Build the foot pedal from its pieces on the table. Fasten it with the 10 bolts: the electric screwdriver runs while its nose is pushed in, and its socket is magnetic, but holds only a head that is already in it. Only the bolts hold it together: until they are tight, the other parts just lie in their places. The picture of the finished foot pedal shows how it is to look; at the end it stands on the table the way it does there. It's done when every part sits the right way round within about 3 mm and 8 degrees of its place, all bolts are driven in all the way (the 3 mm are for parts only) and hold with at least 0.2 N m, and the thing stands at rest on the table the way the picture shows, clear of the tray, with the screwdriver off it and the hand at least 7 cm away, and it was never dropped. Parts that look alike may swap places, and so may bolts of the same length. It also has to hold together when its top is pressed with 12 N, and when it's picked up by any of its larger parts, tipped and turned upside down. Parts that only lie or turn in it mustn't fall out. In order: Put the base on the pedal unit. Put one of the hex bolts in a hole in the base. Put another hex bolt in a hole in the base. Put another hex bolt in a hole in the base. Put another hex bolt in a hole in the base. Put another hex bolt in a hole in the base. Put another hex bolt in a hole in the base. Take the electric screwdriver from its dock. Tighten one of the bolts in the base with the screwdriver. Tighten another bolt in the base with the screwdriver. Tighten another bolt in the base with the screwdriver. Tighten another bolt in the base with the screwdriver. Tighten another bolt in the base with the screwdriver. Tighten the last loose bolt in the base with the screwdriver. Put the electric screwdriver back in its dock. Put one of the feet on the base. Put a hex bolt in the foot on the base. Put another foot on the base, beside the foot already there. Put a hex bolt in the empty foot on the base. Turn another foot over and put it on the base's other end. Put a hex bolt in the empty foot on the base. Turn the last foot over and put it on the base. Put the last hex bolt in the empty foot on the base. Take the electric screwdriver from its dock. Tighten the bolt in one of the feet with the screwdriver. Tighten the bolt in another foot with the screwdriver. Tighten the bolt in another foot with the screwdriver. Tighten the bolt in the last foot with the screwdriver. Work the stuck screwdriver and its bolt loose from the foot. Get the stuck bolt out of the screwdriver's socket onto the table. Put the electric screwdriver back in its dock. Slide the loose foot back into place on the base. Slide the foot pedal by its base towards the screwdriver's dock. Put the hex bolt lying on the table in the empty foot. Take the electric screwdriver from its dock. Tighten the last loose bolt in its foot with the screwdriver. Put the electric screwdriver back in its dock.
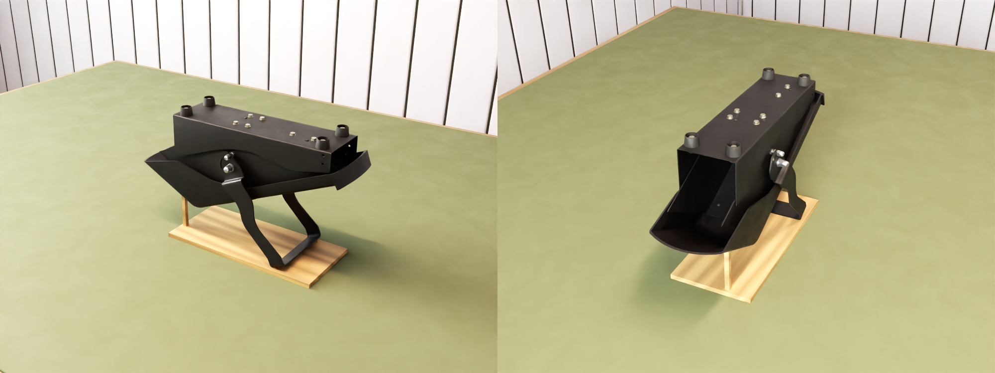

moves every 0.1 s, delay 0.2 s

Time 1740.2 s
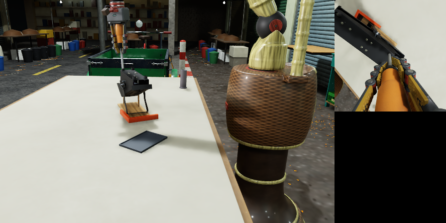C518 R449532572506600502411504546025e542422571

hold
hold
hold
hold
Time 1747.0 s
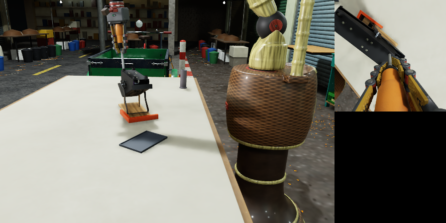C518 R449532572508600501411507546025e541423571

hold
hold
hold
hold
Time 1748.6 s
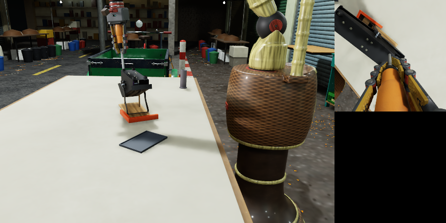C518 R449532572507600502411506546025e541422571

hold
hold
hold
hold
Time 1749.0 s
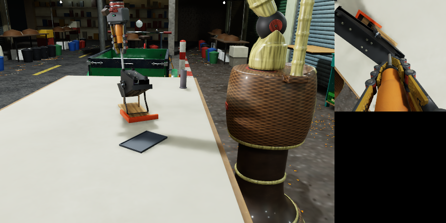C518 R449532572507600502411505546025e542422571

hold
hold
hold
hold
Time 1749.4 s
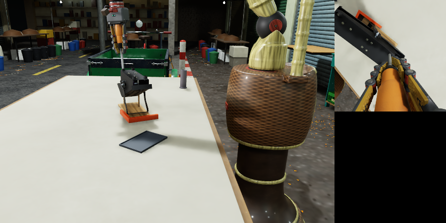C518 R449532572507600502411505546025e542422571

hold
hold
hold
hold
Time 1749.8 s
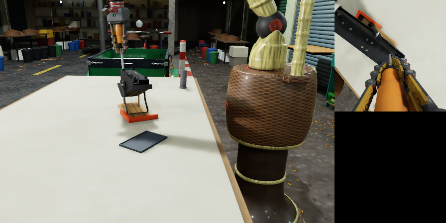C518 R449532572507600502411506546025e542422571

hold
hold
hold
hold
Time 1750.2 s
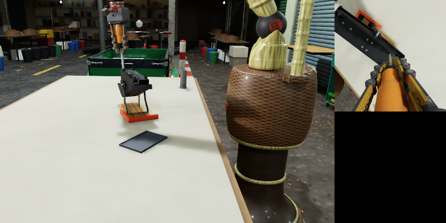C518 R449532572507600502411505546025e542422571

hold
hold
hold
hold
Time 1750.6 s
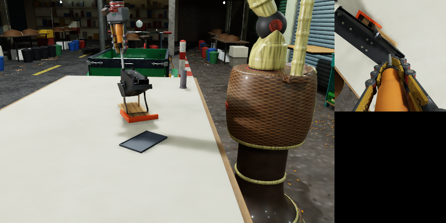C518 R449532572507600502411505546025e542422571

hold
hold
hold
hold
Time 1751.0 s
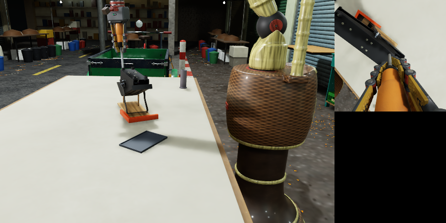C518 R449531572506600503411504546025e542422571

hold
hold
hold
hold
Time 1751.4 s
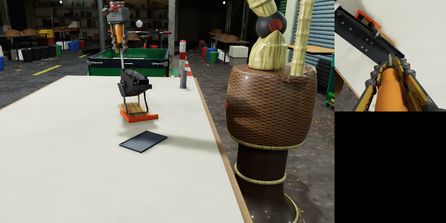C518 R449532572506600503411504546025e542422571

hold
hold
hold
hold
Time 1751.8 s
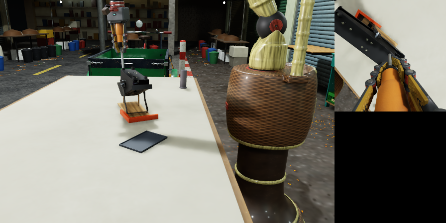C518 R449531572507600503411505546025e542422571

hold
hold
hold
hold
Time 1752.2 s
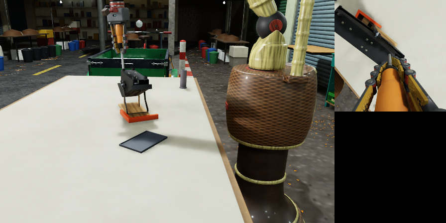C518 R449532572507600502411505546025e542422571

hold
hold
hold
hold
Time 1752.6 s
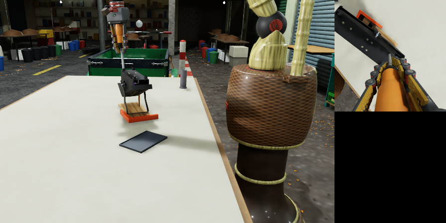C518 R449532571508600501411507546025e541423571

hold
hold
hold
hold
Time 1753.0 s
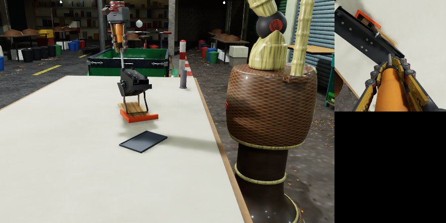C518 R449531572506600503411504546025e542422571

hold
hold
hold
hold
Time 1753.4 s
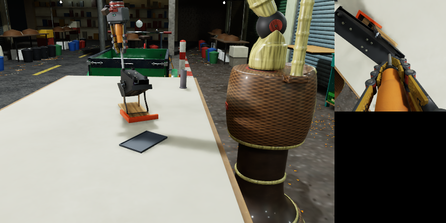C518 R449532572506600503411504546025e542422571

hold
hold
hold
hold
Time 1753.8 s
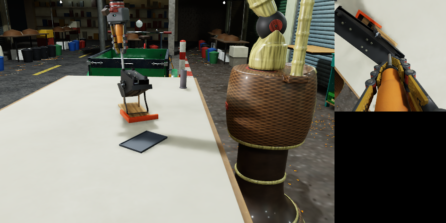C518 R449532572507600502411506546025e542422571

hold
hold
hold
hold
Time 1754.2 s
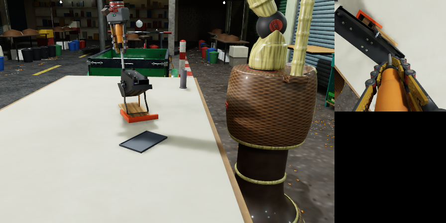C518 R449532572508600502411506546025e541423571

hold
hold
hold
hold
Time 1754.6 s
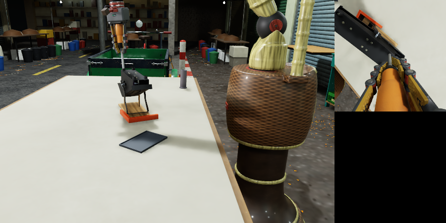C518 R449532572507600502411505546025e542422571

hold
hold
hold
hold
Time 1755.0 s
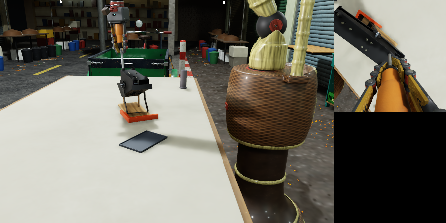C518 R449532572507600502411505546025e542422571

hold
hold
hold
hold
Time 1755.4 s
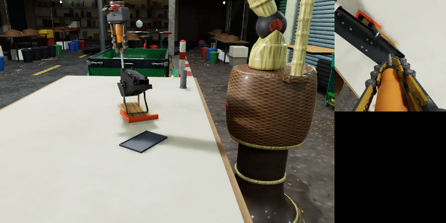C518 R449532572507600502411505546025e542422571

hold
hold
hold
hold
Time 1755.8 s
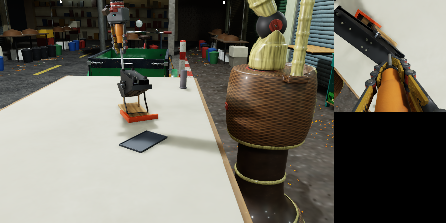C518 R449532572506600503411504546025e542422571

hold
hold
hold
hold
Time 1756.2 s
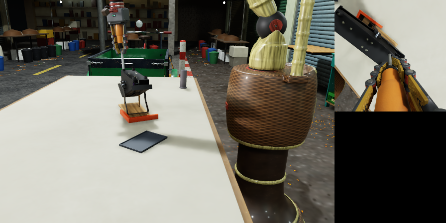C518 R449532572508600502411506546025e541423571

hold
hold
hold
hold
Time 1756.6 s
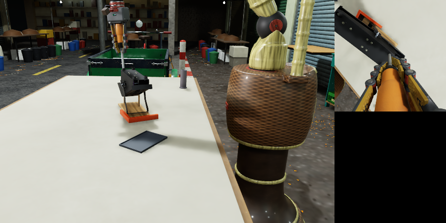C518 R449532572506600503411504546025e542422571

hold
hold
hold
hold
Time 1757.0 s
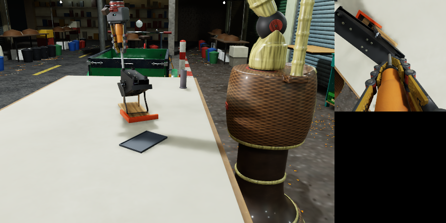C518 R449532572506600502411505546025e542422571

hold
hold
hold
hold
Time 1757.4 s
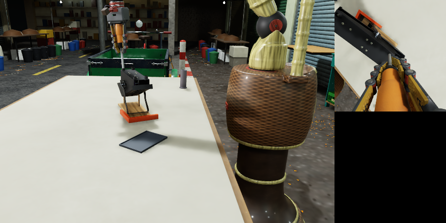C518 R449532572507600502411505546025e542422571

hold
hold
hold
hold
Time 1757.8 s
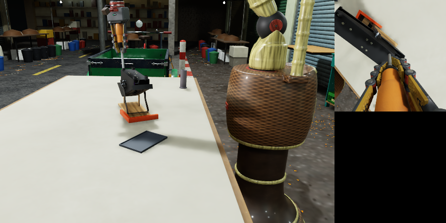C518 R449532572507600502411505546025e542422571

hold
hold
hold
hold
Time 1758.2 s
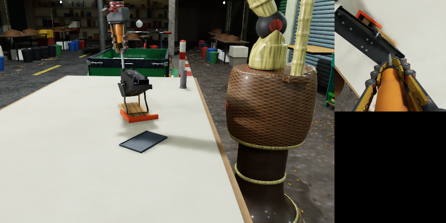C518 R449532572507600503411505546025e542422571

hold
hold
hold
hold
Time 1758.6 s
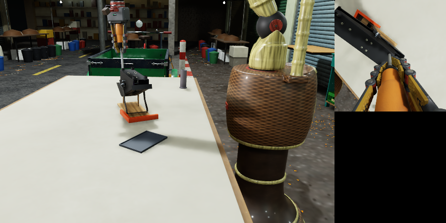C518 R449531572506600503411504546025e542422571

hold
hold
hold
hold
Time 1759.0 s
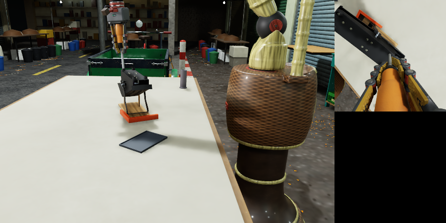C518 R449532572507600502411506546025e541422571

hold
hold
hold
hold
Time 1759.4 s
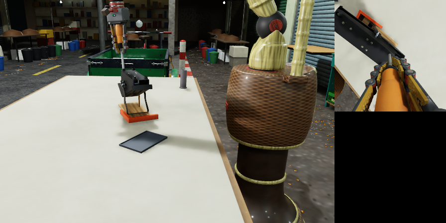C518 R449532572508600501411506546025e541422571

hold
hold
hold
hold
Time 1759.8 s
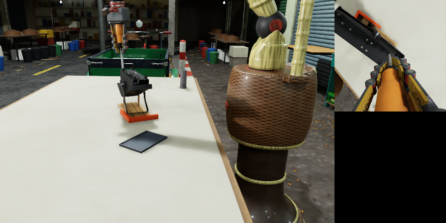C518 R449532572506600502411504546025e542422571

hold
hold
hold
hold
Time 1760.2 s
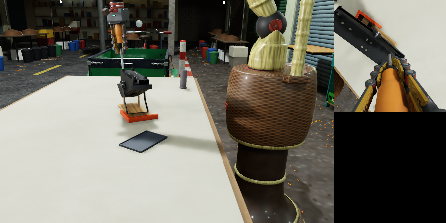C518 R449532572507600502411506546025e542422571

hold
hold
hold
hold
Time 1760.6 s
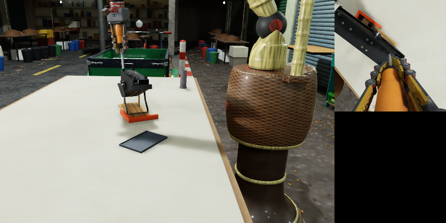C518 R449532572506600502411505546025e542422571

hold
hold
hold
hold
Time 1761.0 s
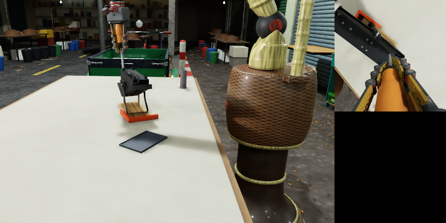C518 R449532572507600502411505546025e542422571

hold
hold
hold
hold
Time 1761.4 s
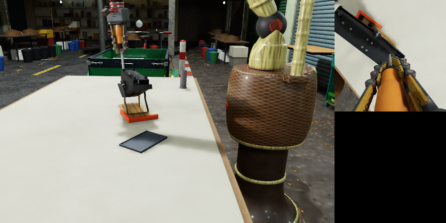C518 R449532572507600502411506546025e542422571

hold
hold
hold
hold
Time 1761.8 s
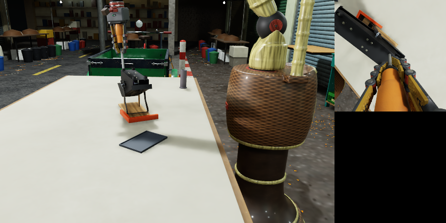C518 R449532572507600503411505546025e542422571

hold
hold
hold
hold
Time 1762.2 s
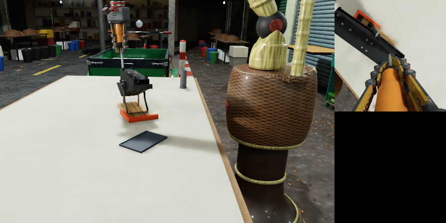C518 R449531572506600502411504546025e542422571

hold
hold
hold
hold
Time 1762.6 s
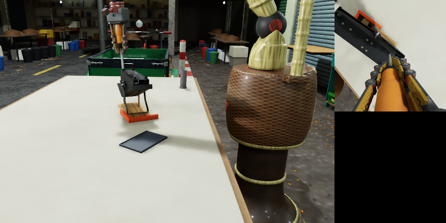C518 R449532572507600502411506546025e542422571

hold
hold
hold
hold
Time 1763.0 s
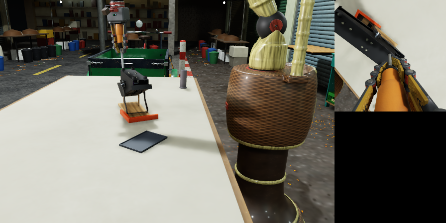C518 R449531572506600503411504546025e542422571

hold
hold
hold
hold
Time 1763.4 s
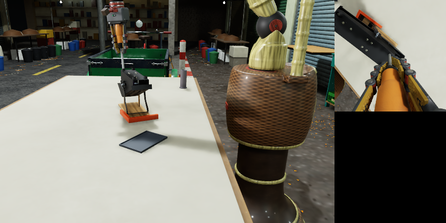C518 R449532572507600502411505546025e542422571

hold
hold
hold
hold
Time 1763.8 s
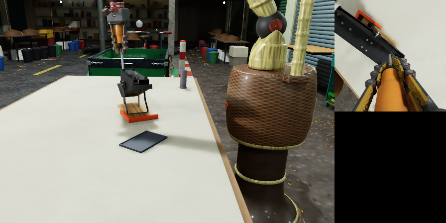C518 R449532572506600502411505546025e542422571

hold
hold
hold
hold
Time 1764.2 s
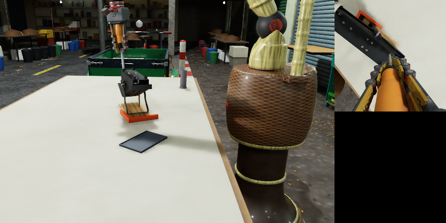C518 R449532572508600502411506546025e541423571

hold
hold
hold
hold
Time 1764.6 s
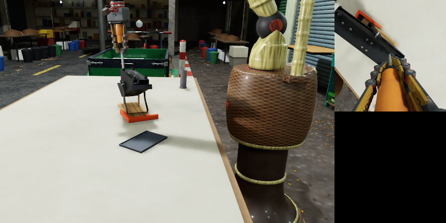C518 R449532572506600502411504546025e542422571

hold
hold
hold
hold
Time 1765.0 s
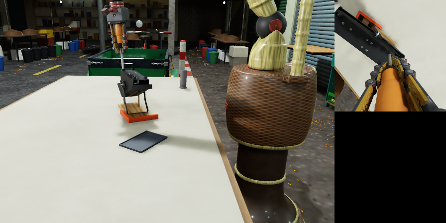C518 R449532572506600502411504546025e542422571

hold
R501499501
R501498501
R501499501
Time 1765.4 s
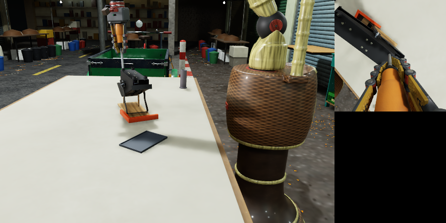C518 R449532572506600503411504546025e542422571

hold
R501497501
R502495500
hold
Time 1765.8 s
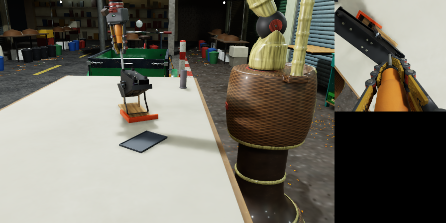C518 R448533572507600502411505546025e541423571

hold
hold
hold
hold
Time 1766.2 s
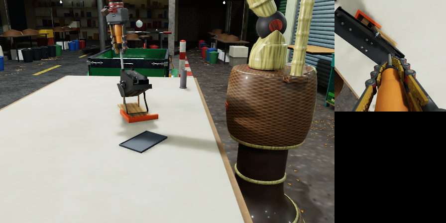C518 R448533572507600502411506546025e541423571

hold
hold
hold
hold
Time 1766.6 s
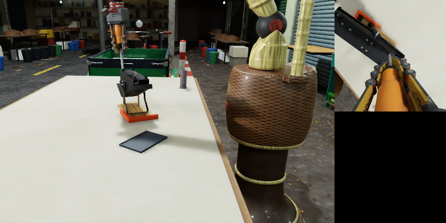C518 R448532572507600502411506546025e541423571

hold
hold
hold
hold
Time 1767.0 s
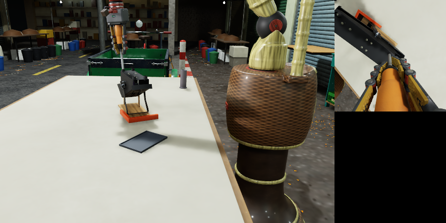C518 R449533572507600502411505546025e541423571

hold
hold
hold
hold
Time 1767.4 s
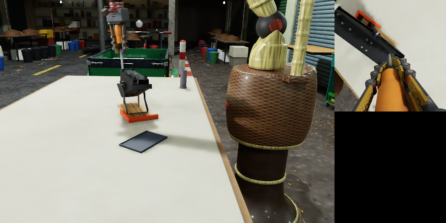C518 R448533572506600502411505546025e541423571

hold
hold
hold
hold
